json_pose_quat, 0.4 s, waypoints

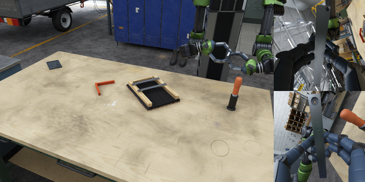R 465 -119 270, 53 82 -20, 33 -42 -84, 36, tips 0 -27 145, 12 26 146, -12 26 146. L 449 -93 251, -46 -85 26, 35 -44 -83, 14, tips 0 16 144, 12 -15 146, -12 -15 145. Base. Camera 1652 -552 764, -85 -5 -53, -6 100 0
{"right": {"position": [0.465, -0.119, 0.270], "rotation": [0.539, -0.774, 0.016, -0.333], "gripper": 0.036, "thumb": [0.000, -0.027, 0.145], "index": [0.012, 0.026, 0.146], "middle": [-0.012, 0.026, 0.146]}, "left": {"position": [0.449, -0.093, 0.251], "rotation": [0.017, 0.303, 0.530, -0.792], "gripper": 0.014, "thumb": [0.000, 0.016, 0.144], "index": [0.012, -0.015, 0.146], "middle": [-0.012, -0.015, 0.145]}, "base": [0.000, 0.000, 0.000]}

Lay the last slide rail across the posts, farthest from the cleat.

{"right": {"position": [0.469, -0.113, 0.268], "rotation": [0.538, -0.774, 0.017, -0.333], "gripper": 0.038, "thumb": [0.000, -0.028, 0.146], "index": [0.012, 0.027, 0.146], "middle": [-0.012, 0.027, 0.147]}, "left": {"position": [0.449, -0.092, 0.250], "rotation": [0.016, 0.308, 0.533, -0.788], "gripper": 0.000, "thumb": [0.000, -0.002, 0.137], "index": [0.012, 0.001, 0.139], "middle": [-0.012, 0.000, 0.139]}}
